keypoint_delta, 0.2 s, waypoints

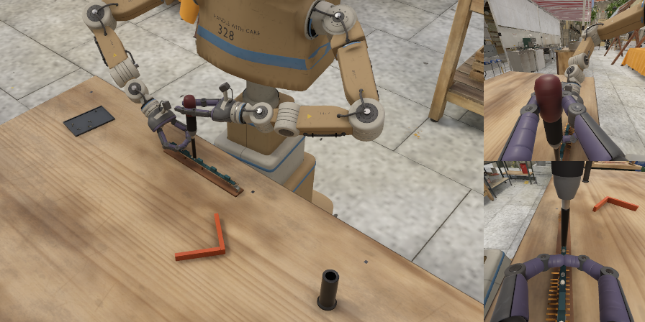R -188 1123 1307, 65 50 -57, -66 0 -75, 0, tips 0 -7 129, 0 4 130. L -163 952 1307, -89 9 44, 44 -1 90, 12, tips 0 -8 150, 0 -36 157. Base. Camera 1178, -1 67 74, 100 1 0

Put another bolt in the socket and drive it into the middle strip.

R500499501499500499499500499t500501499i500496498 L501499500494500489504500509t508452461i492561484 B500499500
